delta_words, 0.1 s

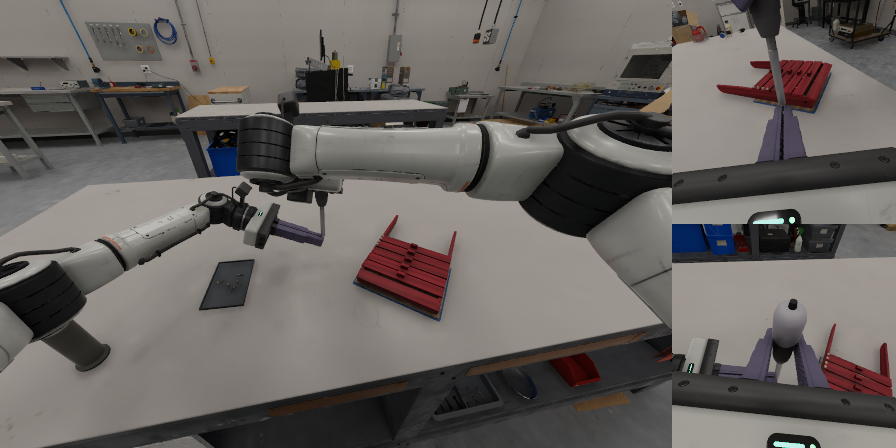R -30 218 453, 17 55 82, 98 1 -20, 30. L -45 360 443, 94 34 -3, -3 0 -100, 2. Base. Camera 447, 0 57 82, 100 0 0

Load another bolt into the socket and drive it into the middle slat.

R away 2 tipnear 1 close 10 L up 1 tipaway 0 close 2 B500500500
